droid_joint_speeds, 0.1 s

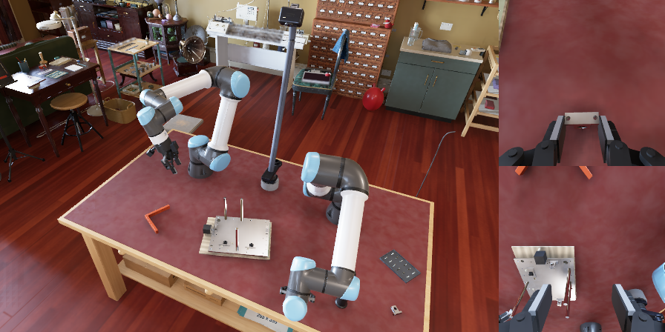R joints -19 -21 112 79 74 -130, 395 -325 302, -12 32 -94, -94 -34 0, 62. L joints -8 41 78 74 90 0, 596 364 45, -69 -11 -71, -15 99 0, 34. Camera 1371 488 1252, -72 -33 -61, -42 91 2

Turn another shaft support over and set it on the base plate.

[0.00, 0.00, 0.00, 0.00, 0.00, 0.00, 0.27, 0.00, -0.33, 0.36, 0.44, 0.01, 0.01, 0.71]
